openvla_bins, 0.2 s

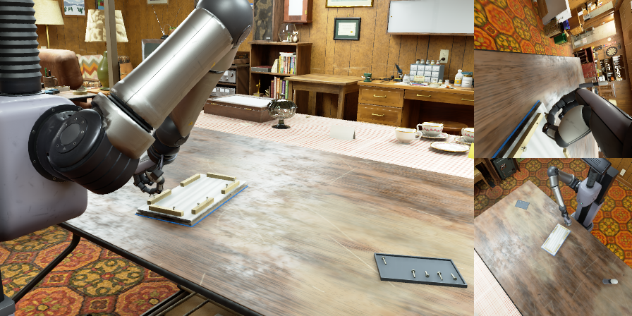R -196 82 1052, 15 82 55, -90 -12 42, 0, tips 14 34 90, 16 45 91, 6 37 59, -8 34 52. Base. Camera 438, 1 -96 -27

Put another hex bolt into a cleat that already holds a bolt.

130 126 136 149 120 115 0 128 128 128 128 128 128 128 128 128 128 128 128 128 128 128
